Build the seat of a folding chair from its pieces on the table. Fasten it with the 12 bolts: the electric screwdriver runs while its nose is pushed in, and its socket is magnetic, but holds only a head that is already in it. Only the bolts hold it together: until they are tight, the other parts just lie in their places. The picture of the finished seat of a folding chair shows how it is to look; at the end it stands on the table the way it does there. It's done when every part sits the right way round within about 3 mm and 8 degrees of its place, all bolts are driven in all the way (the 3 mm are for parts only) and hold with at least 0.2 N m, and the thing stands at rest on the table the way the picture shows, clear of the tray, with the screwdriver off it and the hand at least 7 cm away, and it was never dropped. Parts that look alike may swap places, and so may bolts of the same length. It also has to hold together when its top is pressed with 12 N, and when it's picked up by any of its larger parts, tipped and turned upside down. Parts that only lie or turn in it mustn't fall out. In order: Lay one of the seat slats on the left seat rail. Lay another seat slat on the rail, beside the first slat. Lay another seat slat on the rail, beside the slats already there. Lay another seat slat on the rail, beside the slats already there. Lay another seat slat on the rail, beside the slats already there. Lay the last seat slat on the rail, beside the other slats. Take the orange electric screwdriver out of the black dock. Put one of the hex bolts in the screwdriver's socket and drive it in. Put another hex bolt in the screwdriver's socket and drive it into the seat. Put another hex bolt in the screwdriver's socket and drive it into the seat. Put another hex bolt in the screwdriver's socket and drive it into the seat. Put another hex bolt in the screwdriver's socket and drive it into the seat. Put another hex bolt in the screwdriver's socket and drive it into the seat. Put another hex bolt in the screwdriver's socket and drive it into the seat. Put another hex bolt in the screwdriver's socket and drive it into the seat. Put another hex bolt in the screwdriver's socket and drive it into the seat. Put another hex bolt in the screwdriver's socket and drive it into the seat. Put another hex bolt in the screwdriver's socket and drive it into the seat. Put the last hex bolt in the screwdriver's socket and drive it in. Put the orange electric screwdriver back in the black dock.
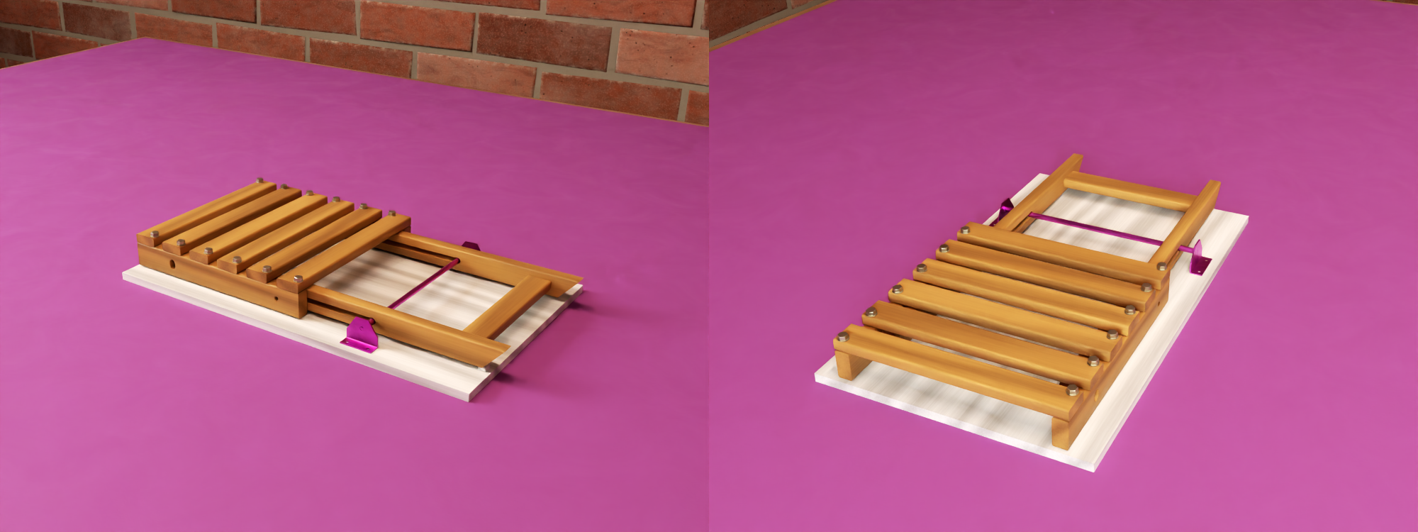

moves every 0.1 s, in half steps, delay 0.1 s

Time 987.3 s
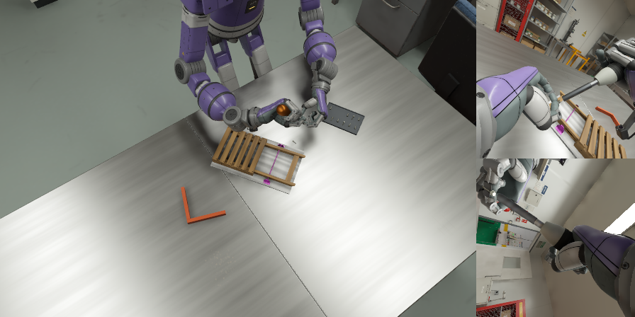C563 R543716388575489435553451569000t535562604i520536570m506535569r491532564e450735459 L548750409425541448444502583000t518459606i519447607m506455563r490457556e566738529

R505504505m500511489
R502506500502502500500
R498506498509516508500 L500498502
R497506495511518508500m499511489
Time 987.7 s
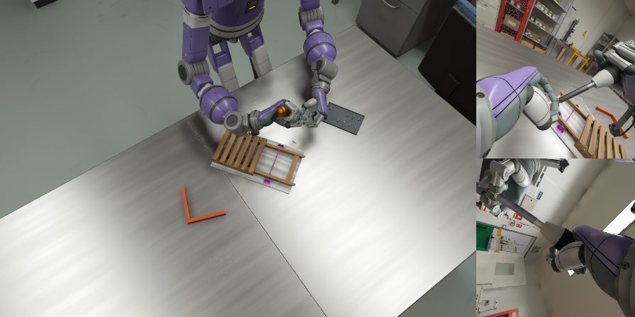C563 R544718387574490433555450567000t535562604i520536570m506535569r491532564e451735460 L548750409425541448444502583000t518459606i519446607m506455563r490457556e566738529

R498504500506508503500
R502500502496492497500
R507496507489478494500
R506492509485474491500
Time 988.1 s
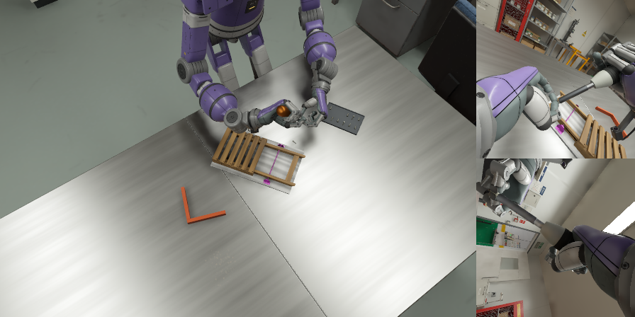C563 R544718388577487437550451571000t535562604i520536570m505535569r491532564e451735458 L548750409425541448444502583000t518459606i519446607m506455563r490457556e566738529

R506492511487476491500i502510488 Lt501496498
R505494507r499511487
R504500499504504501500
R499504494511518506500
